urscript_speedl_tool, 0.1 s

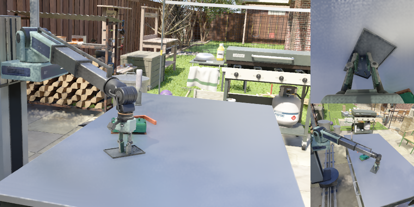R -96 537 1445, 2 100 -1, -87 2 49, 22. Base. Camera 555, 1 23 97, 100 -5 0

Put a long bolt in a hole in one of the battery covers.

speedl(in_tool([0.000, 0.000, 0.000, 0.00, 0.00, 0.00]), a=5)
rq_move(199)
set_base([0.000, 0.000, 0.00])
